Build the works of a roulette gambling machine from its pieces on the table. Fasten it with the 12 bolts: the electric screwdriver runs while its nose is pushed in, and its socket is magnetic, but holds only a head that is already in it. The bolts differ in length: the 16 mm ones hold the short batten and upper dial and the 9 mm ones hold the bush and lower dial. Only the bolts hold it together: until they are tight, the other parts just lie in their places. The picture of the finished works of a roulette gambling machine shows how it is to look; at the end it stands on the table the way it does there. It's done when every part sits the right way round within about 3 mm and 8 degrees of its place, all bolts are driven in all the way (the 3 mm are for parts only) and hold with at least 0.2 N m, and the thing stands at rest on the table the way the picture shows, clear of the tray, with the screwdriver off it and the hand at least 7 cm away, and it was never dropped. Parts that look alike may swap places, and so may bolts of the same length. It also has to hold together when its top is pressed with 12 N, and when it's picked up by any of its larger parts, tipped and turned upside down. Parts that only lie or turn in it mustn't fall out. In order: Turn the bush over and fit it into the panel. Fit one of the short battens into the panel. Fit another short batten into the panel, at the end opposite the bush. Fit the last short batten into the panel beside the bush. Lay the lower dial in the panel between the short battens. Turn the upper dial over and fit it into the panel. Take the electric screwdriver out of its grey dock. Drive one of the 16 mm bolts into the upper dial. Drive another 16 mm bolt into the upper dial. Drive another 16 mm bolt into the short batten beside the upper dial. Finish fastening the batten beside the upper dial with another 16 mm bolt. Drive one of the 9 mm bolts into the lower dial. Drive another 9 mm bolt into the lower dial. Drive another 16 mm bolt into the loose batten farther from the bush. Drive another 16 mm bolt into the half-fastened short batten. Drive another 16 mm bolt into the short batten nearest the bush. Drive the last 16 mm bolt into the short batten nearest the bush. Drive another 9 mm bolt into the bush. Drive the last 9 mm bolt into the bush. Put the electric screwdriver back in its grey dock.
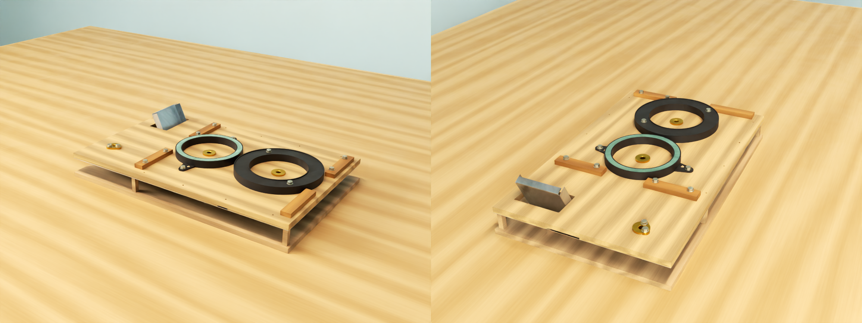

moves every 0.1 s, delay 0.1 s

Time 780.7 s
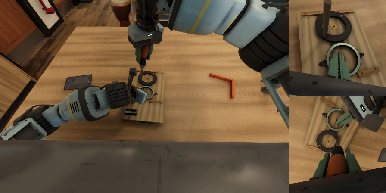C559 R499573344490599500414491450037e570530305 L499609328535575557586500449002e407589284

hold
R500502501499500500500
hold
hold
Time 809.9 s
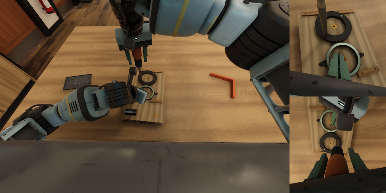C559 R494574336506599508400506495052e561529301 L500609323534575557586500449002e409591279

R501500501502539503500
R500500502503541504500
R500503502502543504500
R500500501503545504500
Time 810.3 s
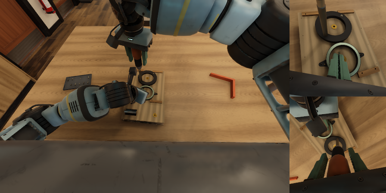C559 R495575337506600508416500554052e562529301 L500609323534575557586500449002e408591279

R500500500503546504500
R500501501503546504500
R500501502503547504500
R501501502503549504500
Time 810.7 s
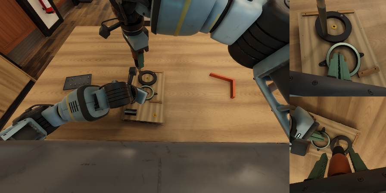C559 R495574336506599509472493596052e562528301 L500609323534575557586500449002e408591279

R501501502503549504500
R500501501503549504500
R500501501503550505500
R500501501503550505500
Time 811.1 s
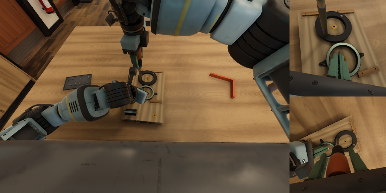C559 R495574336506599509546489588052e562529301 L500609323534575557586500449002e408591279

R500501501503549504500
R499500501503548504500
R499500501503548504500
R499501501503547504500
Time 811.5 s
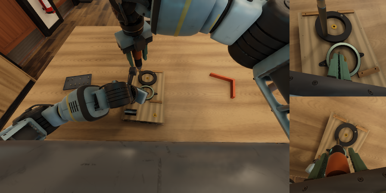C559 R495574336506599510596491525052e562529301 L500609323534575557586500449002e408591279

R500501501503546504500
R500502501502545504500
R500502501502543503500
R499501502502541503500
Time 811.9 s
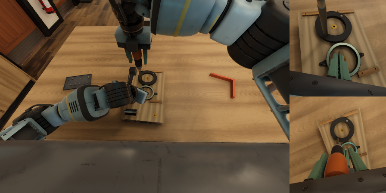C559 R495574336507599509594496466052e561529301 L500609323534575557586500449002e408591279

R498501502503540503500
R498501502502537503500
R499501501502535503500
R500500501502533503500
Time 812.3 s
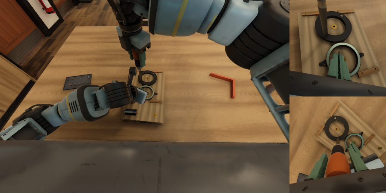C559 R495574336507599509555503417052e561529301 L500609323534575557586500449002e408591279

R500500502502531503500
R500501502502529502500
R500501502501524502500
R499501501500513501500
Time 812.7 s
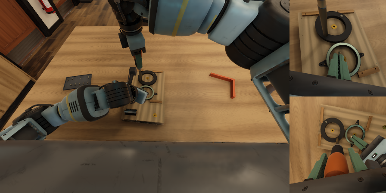C559 R495574336507599508519507402052e561529301 L500609323534575557586500449002e408591279

hold
hold
R500501502
hold
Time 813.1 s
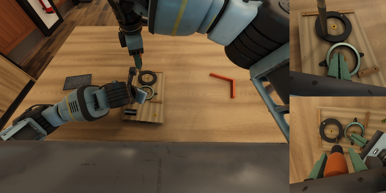C559 R495574336507599508518507402052e560529301 L500609323534575557586500449002e408591279

hold
R501501502
R502502502
R502502502500500501460
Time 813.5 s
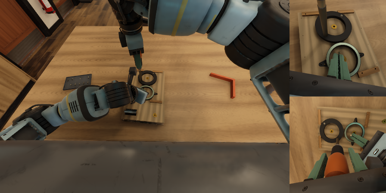C559 R495574336507599508518507402052e561529301 L500609323534575557586500449002e408591279

R500501502499500501460
R500501502499500500460
R500501502500500500463
R499501501
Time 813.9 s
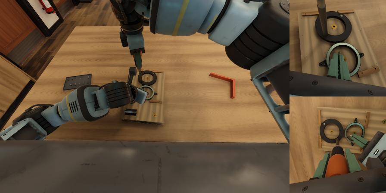C559 R495574337507599507518506402037e561529301 L500609323534575557586500449002e408591279

R499501501500500500500
hold
hold
hold
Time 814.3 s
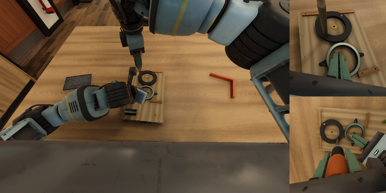C559 R495574336508599508518506402037e561529301 L500609323534575557586500449002e408591279

hold
hold
hold
hold
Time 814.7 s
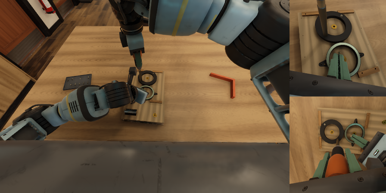C559 R495574336508599508518506402037e561529301 L500609323534575557586500449002e408591279

R499501501499495501500
R500501500500486501500
R501500500499480501500
R502500501499478502500
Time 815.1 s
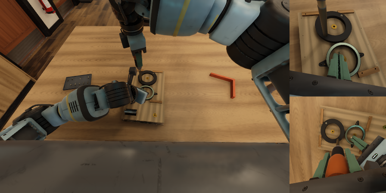C559 R496574336507599509535506407037e562529301 L500609323534575557586500449002e408591279

R502501501499477502500
R501501501499477501500
R500501501499476500500
R501501501499475501500
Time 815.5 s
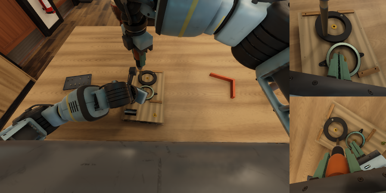C559 R497574336503599510566506425037e565530301 L500609323534575557586500449002e408591279

R502501502500473501500
R502501502499473501500
R502501503499473501500
R502501502499472501500
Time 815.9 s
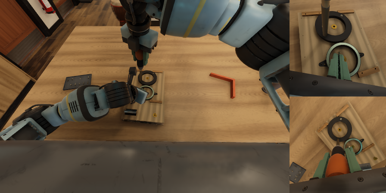C559 R498574337498599511590506458037e569531301 L500609323534575557586500449002e408591279

R501501502499471500500
R501501502499470500500
R502501503499470501500
R502501504499469501500
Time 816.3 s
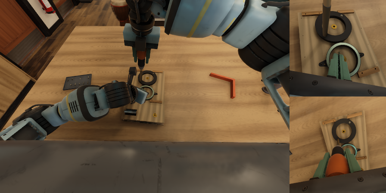C559 R499574337494599509600506502037e571532301 L500609323534575557586500449002e408591278

R502501504499469500500
R501500503499468500500
R500500504500468500500
R500500504500468500500
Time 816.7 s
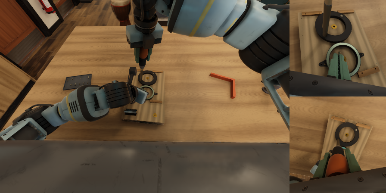C559 R499574338491599505587506548037e572533301 L500609323534575557586500449002e408591278

R500501504500467500500
R499501505499467499500
R498501505499467499500
R499501505500466500500
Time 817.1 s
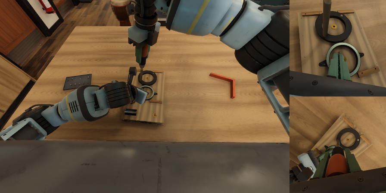C559 R499574340490599499553506584037e569534301 L500609323534575557586500449002e408591279

R499501504500467500500
R499501504501467499500
R498501504501466499500
R498501504501467499500
